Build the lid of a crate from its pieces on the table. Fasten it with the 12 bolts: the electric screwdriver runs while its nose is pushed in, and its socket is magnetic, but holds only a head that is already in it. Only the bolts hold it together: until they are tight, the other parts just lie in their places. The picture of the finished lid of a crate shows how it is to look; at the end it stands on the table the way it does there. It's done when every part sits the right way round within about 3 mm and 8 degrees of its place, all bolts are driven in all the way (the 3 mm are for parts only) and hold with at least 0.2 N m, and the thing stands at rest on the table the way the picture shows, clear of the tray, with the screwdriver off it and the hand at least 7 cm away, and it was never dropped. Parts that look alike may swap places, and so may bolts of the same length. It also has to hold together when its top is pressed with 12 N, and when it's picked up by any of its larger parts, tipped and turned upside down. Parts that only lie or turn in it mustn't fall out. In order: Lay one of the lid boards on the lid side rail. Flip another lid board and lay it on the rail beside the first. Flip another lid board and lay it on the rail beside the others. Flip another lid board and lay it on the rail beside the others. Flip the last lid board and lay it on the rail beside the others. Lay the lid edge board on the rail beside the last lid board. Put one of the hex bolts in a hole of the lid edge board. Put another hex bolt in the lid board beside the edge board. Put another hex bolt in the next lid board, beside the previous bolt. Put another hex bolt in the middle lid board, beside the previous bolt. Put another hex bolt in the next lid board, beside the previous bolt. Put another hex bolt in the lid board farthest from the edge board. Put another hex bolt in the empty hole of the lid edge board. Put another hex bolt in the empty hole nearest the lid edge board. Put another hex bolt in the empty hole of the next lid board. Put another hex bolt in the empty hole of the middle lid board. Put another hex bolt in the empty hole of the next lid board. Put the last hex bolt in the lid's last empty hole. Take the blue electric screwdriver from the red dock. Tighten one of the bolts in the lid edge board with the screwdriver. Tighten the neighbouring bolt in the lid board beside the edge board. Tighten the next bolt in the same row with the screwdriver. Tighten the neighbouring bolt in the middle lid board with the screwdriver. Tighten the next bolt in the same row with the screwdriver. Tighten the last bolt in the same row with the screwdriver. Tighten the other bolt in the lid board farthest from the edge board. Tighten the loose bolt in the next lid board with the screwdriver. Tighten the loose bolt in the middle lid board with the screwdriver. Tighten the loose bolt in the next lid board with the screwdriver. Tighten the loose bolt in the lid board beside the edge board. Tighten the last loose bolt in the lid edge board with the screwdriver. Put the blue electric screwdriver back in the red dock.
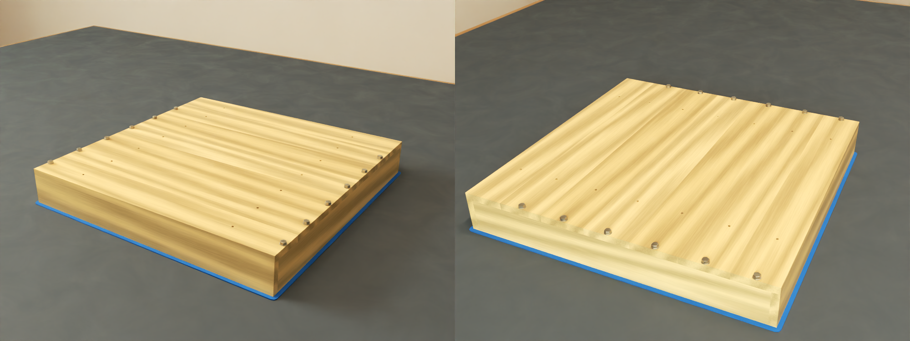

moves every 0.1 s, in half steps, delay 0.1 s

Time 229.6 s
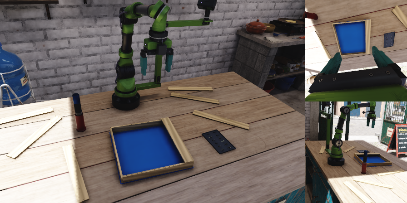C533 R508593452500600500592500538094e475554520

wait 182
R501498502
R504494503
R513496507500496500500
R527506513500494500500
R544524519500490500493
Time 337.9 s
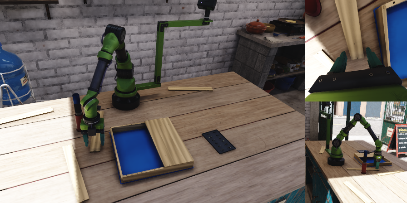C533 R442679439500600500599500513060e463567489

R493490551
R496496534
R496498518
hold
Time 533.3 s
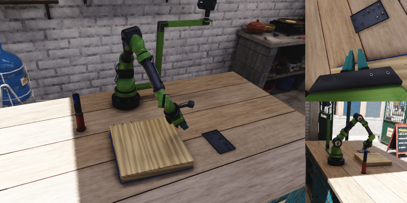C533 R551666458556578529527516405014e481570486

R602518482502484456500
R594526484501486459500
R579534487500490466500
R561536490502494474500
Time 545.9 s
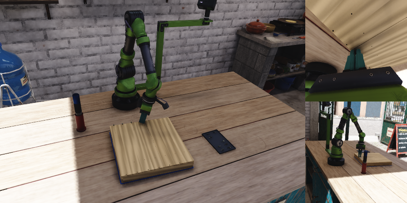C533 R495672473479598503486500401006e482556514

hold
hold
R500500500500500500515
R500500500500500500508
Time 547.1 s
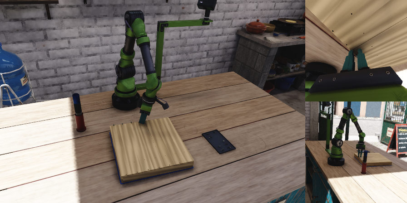C533 R495673473479598503486500401014e482556514

hold
hold
hold
hold
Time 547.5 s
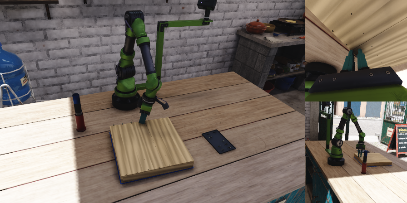C533 R495673473479598503486500401014e482556514

hold
hold
hold
hold
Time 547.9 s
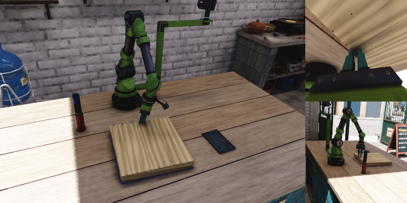C533 R495673473479598503486500401014e482556514

hold
hold
hold
hold
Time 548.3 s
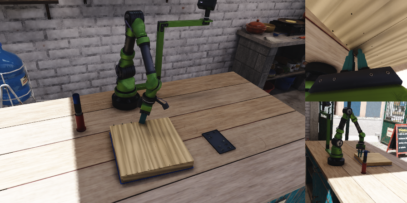C533 R495673473479598503486500401014e482556514

hold
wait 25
R502494499
R505488497501498497500
R520480487503496489500
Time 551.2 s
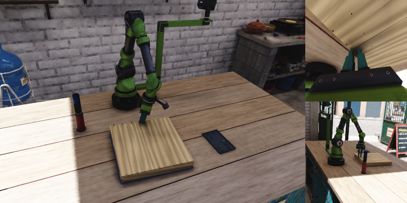C533 R495672473479598503486500401014e482556515

R537476476508492482500
R558478465512488471500
R578482459514484463500e497510461
R590488461516480458500
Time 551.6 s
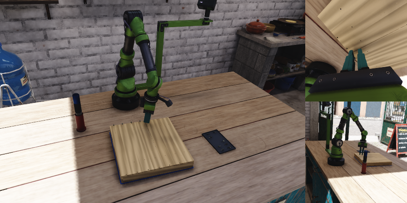C533 R503667469492599508492507401014e481556513

R597494469515480456500
R601498485511482458500
R603500497511486460500
R606500498509486461500
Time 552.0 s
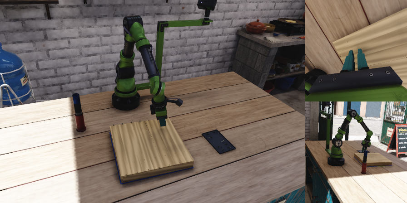C533 R524666462521596520511518402014e481560502

R610500494507486458500
R613500487508486455500
R612502481506484452500
R609506476505484450500
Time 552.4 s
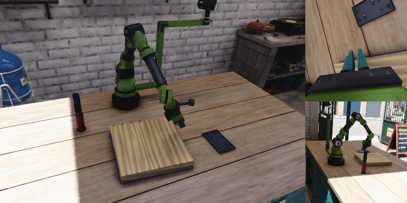C533 R547665461546584529527518405014e484567491

R605510476505486450500
R599520477504490452500e500592419
R590532477502492456500
R572536482502494465500
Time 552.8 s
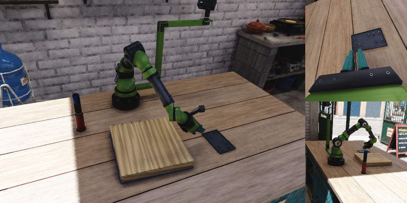C533 R570668455569561539542509410014e485584473

R552536488502496474500
R532528492500498484500
R514520497
R505510502499500498500
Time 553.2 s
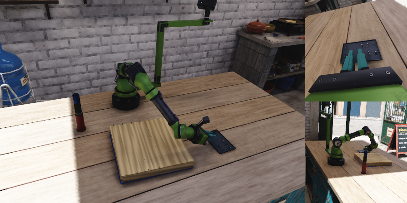C533 R582675452579545542547501412014e487601464

hold
hold
hold
hold
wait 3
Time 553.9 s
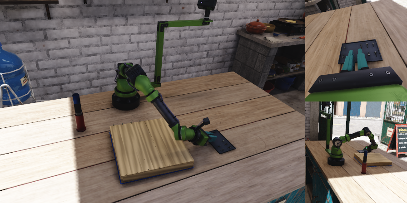C533 R583676452579545542547500412014e487602464

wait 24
R505500493
R513502486
R524502476
R534502466
R531506472500498500500
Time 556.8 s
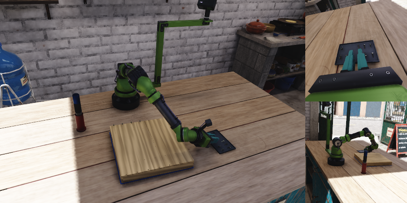C533 R585676449579545542547500412014e490605463

R518510483
R507512492
R503514496
R502514499
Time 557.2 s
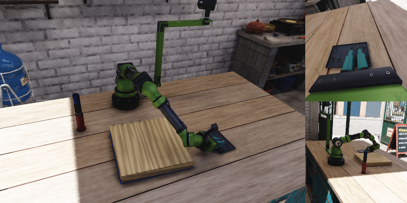C533 R590678445579545543548500412014e495610463

R500512500
R497508499
R499506498
hold
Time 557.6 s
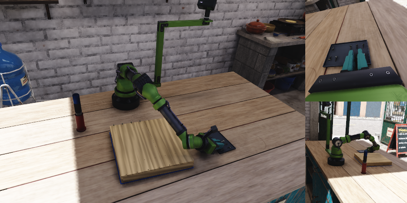C533 R590680445579545542547500412014e495612463

hold
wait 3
R498502501500500500486
hold
R500502500
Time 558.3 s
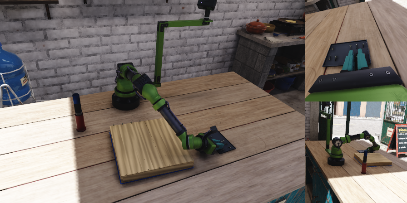C533 R590681445579544542547500412012e495612463

hold
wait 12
R498496501501500502500
R495486503500502504500
R480468509501504511500
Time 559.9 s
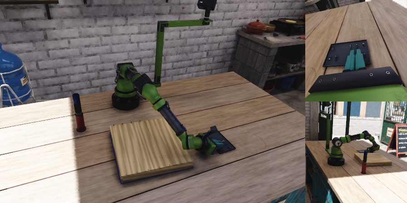C533 R590680445579545543547501412006e495612463

R463456515504504520500
R444450523507508530500
R427450532507510539500
R411460536508514545500
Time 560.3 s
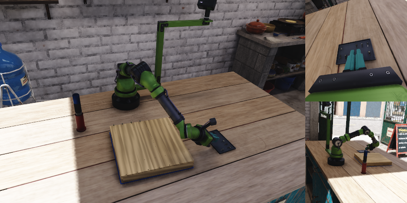C533 R582672448574554540543509410006e492597467

R403474538508516550500
R399488540508520553500
R397494541504522554500
R396498539501522554500
